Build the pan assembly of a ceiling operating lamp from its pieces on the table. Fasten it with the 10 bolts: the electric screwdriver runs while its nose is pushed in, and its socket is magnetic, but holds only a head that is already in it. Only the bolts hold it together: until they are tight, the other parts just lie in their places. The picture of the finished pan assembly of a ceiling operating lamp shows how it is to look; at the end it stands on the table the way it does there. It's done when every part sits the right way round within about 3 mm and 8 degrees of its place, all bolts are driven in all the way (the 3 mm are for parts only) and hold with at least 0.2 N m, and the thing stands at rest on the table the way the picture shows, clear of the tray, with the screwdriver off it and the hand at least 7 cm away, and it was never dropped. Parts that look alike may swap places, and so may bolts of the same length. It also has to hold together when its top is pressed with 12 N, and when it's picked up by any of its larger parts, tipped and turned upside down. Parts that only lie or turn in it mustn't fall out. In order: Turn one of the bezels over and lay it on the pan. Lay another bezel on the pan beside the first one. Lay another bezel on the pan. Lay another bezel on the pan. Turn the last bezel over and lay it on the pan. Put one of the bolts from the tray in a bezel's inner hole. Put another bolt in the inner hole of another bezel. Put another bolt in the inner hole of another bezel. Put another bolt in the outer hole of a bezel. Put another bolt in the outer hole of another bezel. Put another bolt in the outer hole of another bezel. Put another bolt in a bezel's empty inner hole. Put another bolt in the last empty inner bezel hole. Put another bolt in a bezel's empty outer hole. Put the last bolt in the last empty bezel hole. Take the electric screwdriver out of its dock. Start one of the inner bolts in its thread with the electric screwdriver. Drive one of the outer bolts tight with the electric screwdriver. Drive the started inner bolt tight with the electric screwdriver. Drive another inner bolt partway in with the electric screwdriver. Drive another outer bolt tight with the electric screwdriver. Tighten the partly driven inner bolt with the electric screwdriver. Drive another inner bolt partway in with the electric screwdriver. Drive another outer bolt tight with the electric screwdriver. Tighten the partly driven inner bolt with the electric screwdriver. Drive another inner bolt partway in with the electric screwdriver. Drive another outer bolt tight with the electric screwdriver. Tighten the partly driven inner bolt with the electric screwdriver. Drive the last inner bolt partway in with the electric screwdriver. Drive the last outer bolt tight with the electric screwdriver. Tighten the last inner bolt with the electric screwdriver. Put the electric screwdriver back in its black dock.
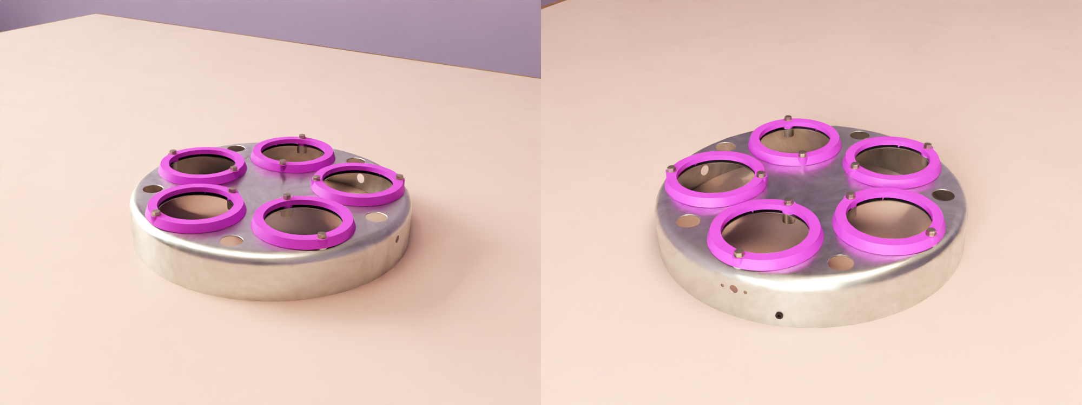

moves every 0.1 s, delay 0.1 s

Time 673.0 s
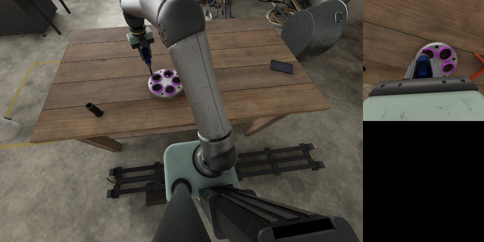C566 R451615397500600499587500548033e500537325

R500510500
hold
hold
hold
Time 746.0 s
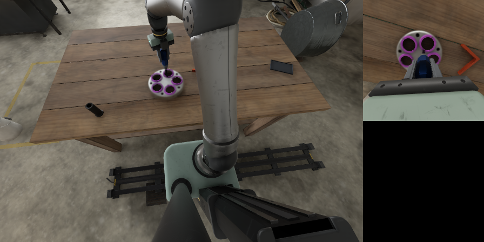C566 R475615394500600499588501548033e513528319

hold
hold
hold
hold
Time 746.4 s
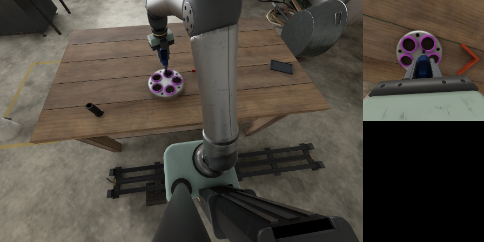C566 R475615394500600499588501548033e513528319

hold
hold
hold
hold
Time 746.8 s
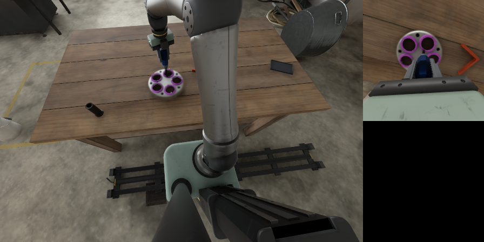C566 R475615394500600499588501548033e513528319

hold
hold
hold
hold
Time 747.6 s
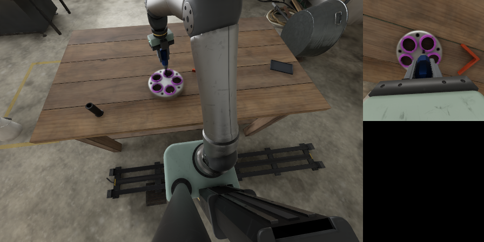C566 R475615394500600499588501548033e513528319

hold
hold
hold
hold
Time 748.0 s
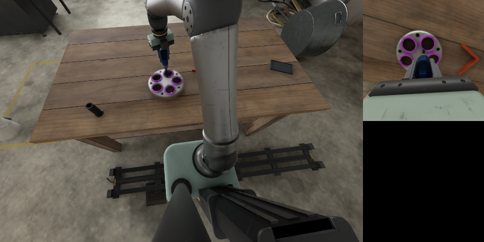C566 R475615394500600499588501548033e513528319

hold
hold
hold
hold
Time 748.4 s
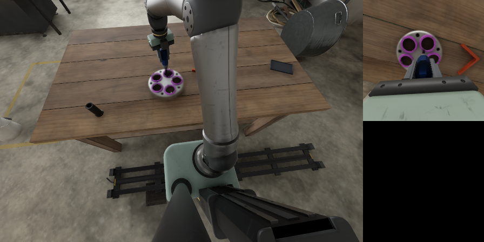C566 R475615394500600499588501548033e513528319

hold
hold
hold
hold
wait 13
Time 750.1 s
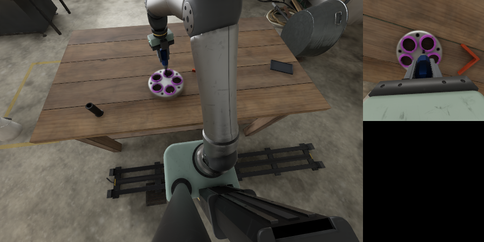C566 R475615394500600499588501548033e513528319

hold
hold
hold
hold
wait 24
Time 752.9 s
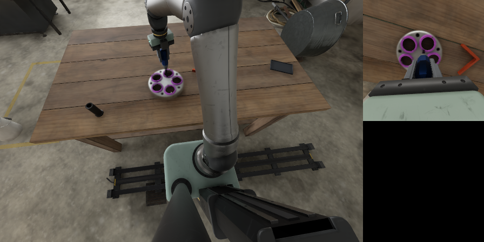C566 R475615394500600499588501548033e513528319

hold
hold
hold
hold
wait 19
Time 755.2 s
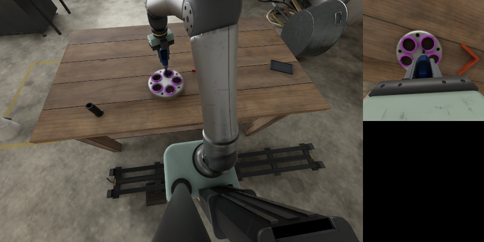C566 R475615394500600499588501548033e513528319

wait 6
R503508501499500502500
R506506503497500505500
R511504505495500509500
R515503507494500512500
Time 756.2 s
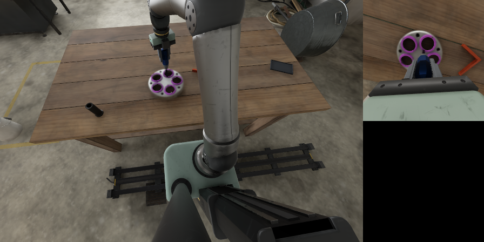C566 R476615394496600497587505548033e515528319

R516504507493500513500
R515507508493500512500
R514509508493500512500
R514511508493500512500
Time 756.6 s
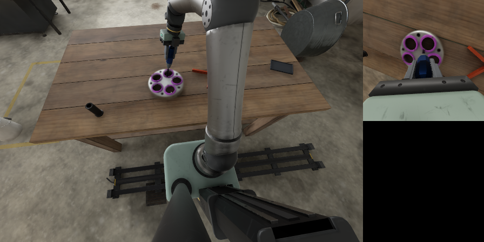C566 R483615397475596486584529546033e524530325

R514511507493500512500
R513510506495500510500
R510507504496500506500
R507503503498500503500
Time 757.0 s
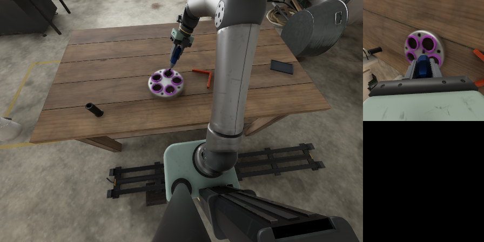C566 R489617401456586476575550542033e532535333

R505497502
R503491500502500495500
R497485494504500490500
R491483486507500487500
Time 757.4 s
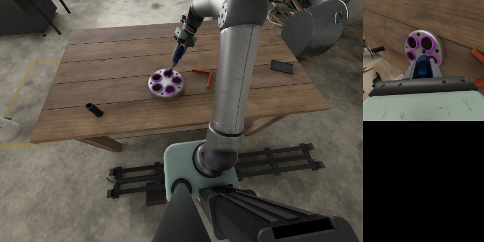C566 R491616401455586475575551541033e534536333

R489485482509500483500
R488488480510500481500
R487491479510500481500
R487494479509500482500
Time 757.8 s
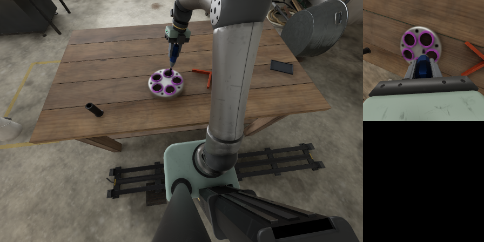C566 R487610394478597487585526546033e525527320

R490496484507500486500
R493499490505499491500
R497501495502500496500
R499501499500500499500
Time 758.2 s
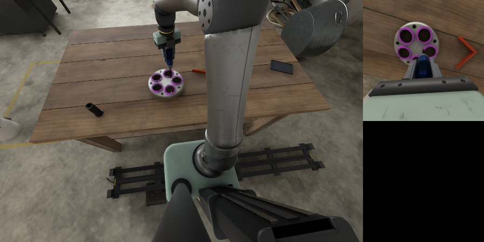C566 R482610387499600499588502548033e519522311

R500500501
hold
hold
hold
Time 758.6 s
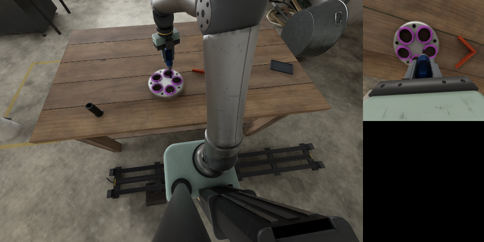C566 R482610387500600499588501548033e519522311

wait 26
R500499499
R501500497
R502501496
R502502497
R501503498
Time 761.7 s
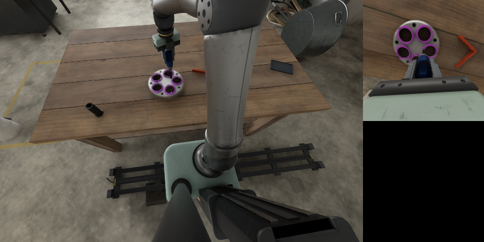C566 R482611386500600499588501548033e519522310

R501503499
R500503499
R500503500
R500504500
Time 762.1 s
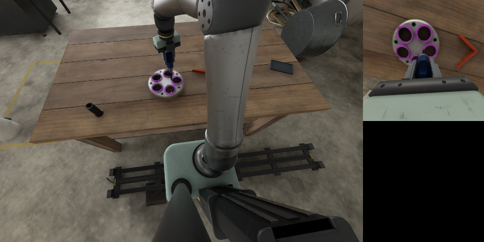C566 R482612386500600499588501548033e519522310

R500504500
R500503501
hold
hold
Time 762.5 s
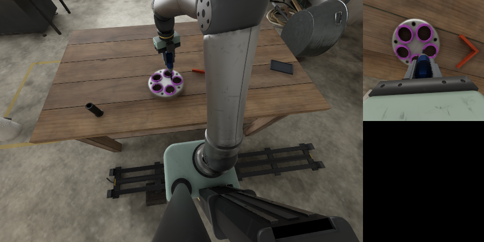C566 R482613386500600498588501548033e519522311

R500503500
hold
hold
R500502501
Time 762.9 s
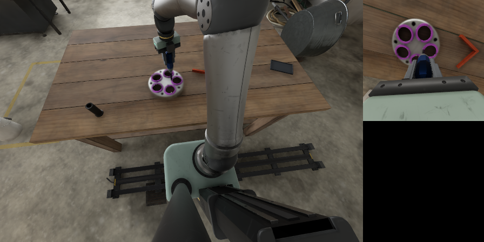C566 R482613386500600498588501548033e519522311

hold
hold
R500500500
R500499500
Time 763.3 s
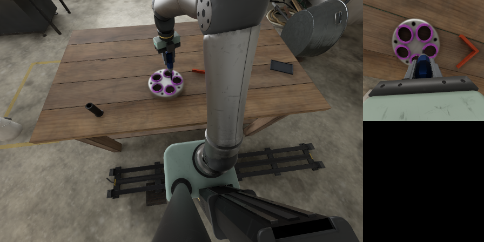C566 R482613386500600498588501548033e519522311

R500499500
hold
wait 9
R499499501
R499499502
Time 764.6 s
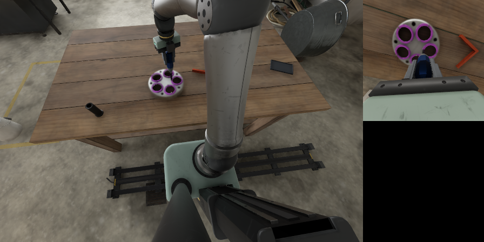C566 R482612385500600499588501548033e519522311

R499500502
R499499501
R498499500
R499499498
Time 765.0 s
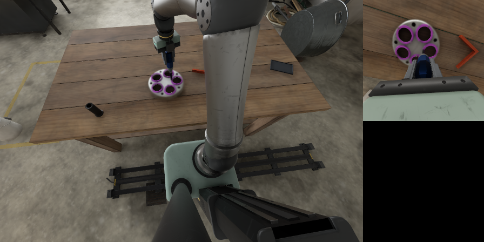C566 R482612386500600499588501548033e518522311

R500500497
hold
R501499499
R502499500
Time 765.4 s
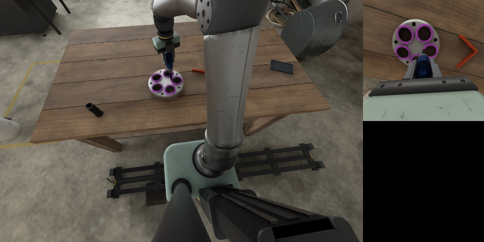C566 R482613385500600499588500548033e519522310

R502499501
R500499501
hold
R499499500
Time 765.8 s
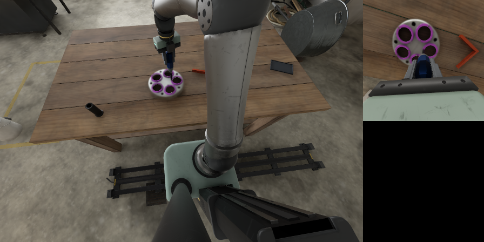C566 R482613386500600499588501548033e519522311

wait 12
R500500500
hold
R500501500
R500502500
R500503500
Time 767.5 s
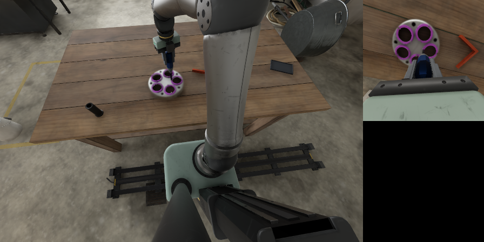C566 R482613386500600499588501548033e519522311

hold
R500503500
hold
R499503500
hold
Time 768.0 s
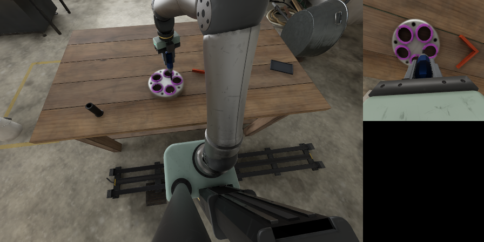C566 R482613386500600499588501548033e519522311

hold
R500503500
hold
hold
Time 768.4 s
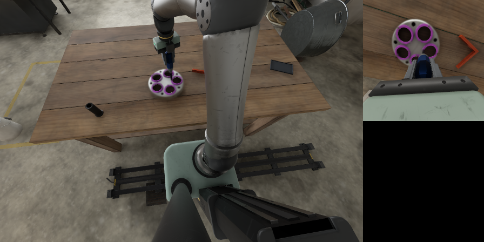C566 R482613386500600499588500548033e518522311

hold
hold
R500503499
hold
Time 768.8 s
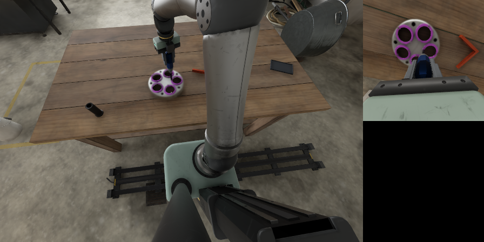C566 R482613386500600499588500548033e519522311

hold
R499503500
hold
hold
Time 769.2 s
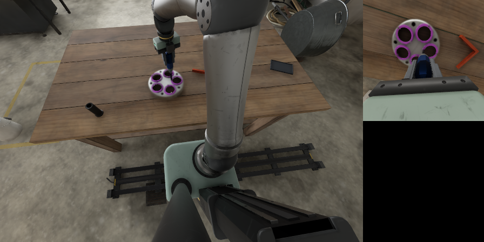C566 R482613386500600499588500548033e519522311

hold
R500503500
hold
hold
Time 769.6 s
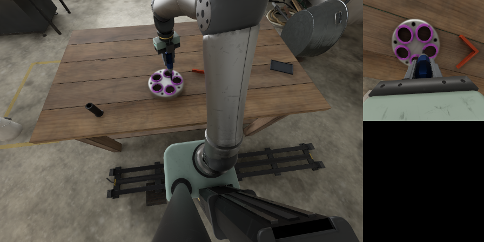C566 R482613386500600499588500548033e518522311

R500501500
hold
R500500500
hold
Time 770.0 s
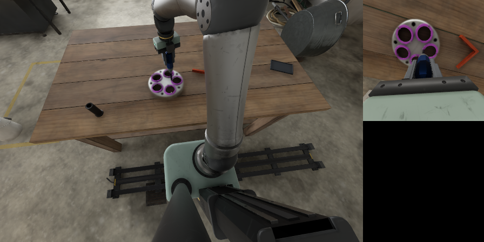C566 R482613386500600499588501548033e519522311

hold
R499500500
hold
hold
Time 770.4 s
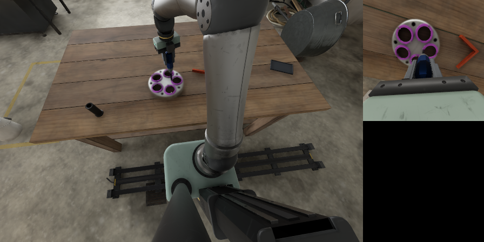C566 R482613386500600499588500548033e519522311

hold
hold
hold
hold
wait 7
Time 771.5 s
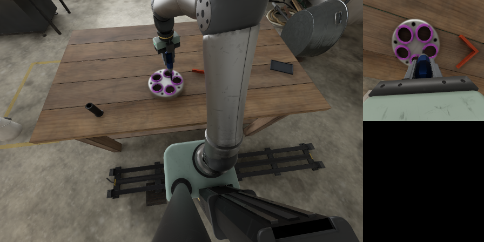C566 R482613386500600499588500548033e518522311

hold
hold
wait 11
R500500500
R502501501499500502500
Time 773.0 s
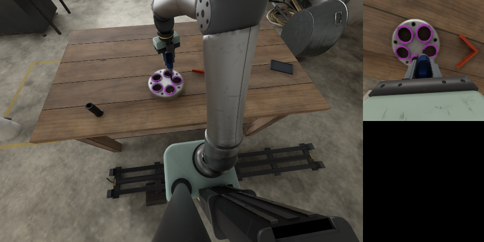C566 R482613386500600499588500548033e518522311

R504503502498500505500
R508504504496500508500
R512505506494500512500
R516506508493500514500
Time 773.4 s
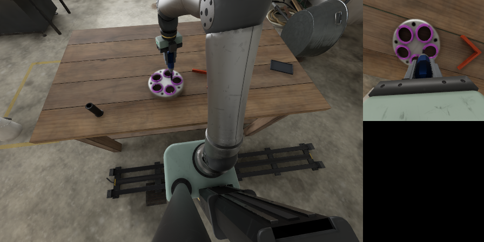C566 R484613387494600496587508548033e521523313

R516506508492500514500
R515508508493500513500
R514509508493500513500
R514510507493500512500
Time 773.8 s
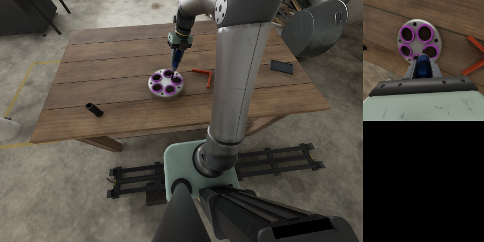C566 R492614391469593483582536545033e531527322

R513510506494500511500
R511508504496500508500
R508505504497500504500
R506500504
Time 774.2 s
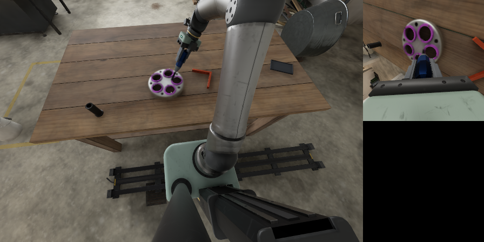C566 R497616393454585475574552541033e536531327

R506493503
R505486500504500494500
R503484498507500488500
R500486495508500484500
